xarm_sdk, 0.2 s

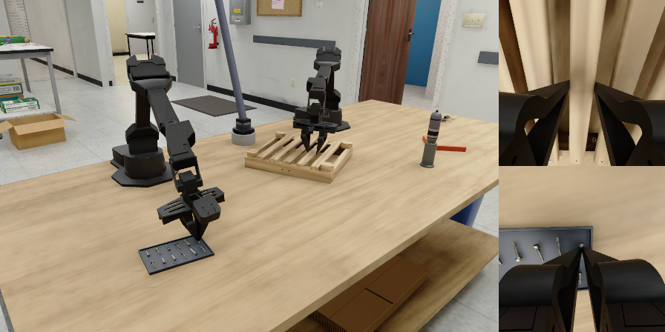R 523 -559 17, 1 12 -99, 14 98 12, 2. L 356 29 54, 0 -1 -100, -92 -40 0, 28. Camera 1199 -961 512, -71 59 -37, 64 77 0
right.set_servo_cartesian([522.6, -558.9, 17.1, 173.2, -0.4, 172.2])
right.set_gripper_position(20)
left.set_servo_cartesian([356.4, 28.6, 54.1, 179.7, -0.8, -66.5])
left.set_gripper_position(363)

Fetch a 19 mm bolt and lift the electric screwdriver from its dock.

right.set_servo_cartesian([523.2, -559.5, 17.1, 173.2, -0.4, 172.2])
right.set_gripper_position(0)
left.set_servo_cartesian([356.4, 28.7, 54.1, 179.7, -0.9, -66.5])
left.set_gripper_position(235)
